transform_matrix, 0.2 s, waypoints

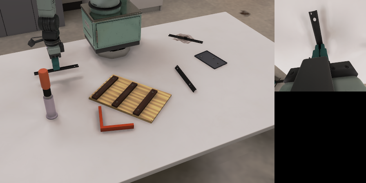R 151 -336 68, 0 -1 -100, 100 -5 0, 7. Camera 1382 -508 884, -70 34 -63, 42 91 2
matrix: 0.050 0.999 0.001 0.151 0.999 -0.050 -0.006 -0.336 -0.006 0.002 -1.000 0.068; gripper: 0.007

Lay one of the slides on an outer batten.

matrix: 0.315 0.949 -0.005 0.167 0.949 -0.315 0.001 -0.314 0.000 -0.005 -1.000 0.073; gripper: 0.000
